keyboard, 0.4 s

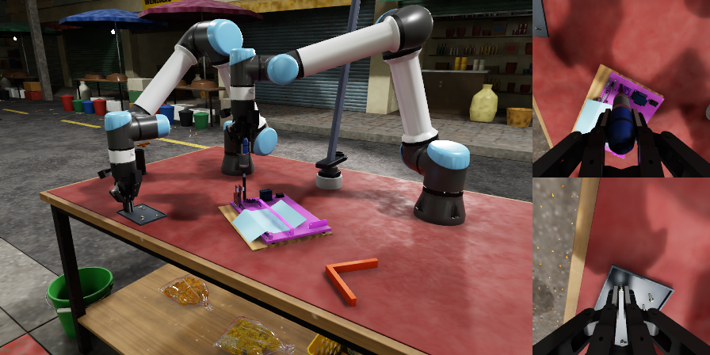R -446 453 1100, 0 100 0, 32 0 95, 6. L -72 269 1151, 0 100 1, 63 0 77, 29. Camera 482, 0 31 95, 100 0 0

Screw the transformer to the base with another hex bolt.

R> r4 x6 L> f1 x29
